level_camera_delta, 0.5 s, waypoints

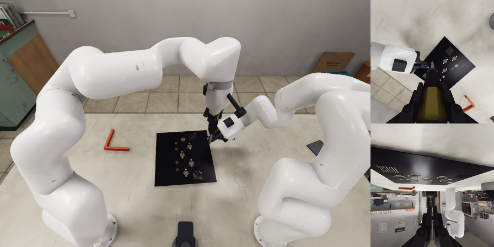R 133 689 514, -83 46 -30, 34 0 -94, 2. L 113 490 470, 1 100 0, -71 1 -71, 33. Camera 806, 0 75 66, 100 0 0

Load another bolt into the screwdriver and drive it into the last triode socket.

R503497471500500500498 L499498500500476500467
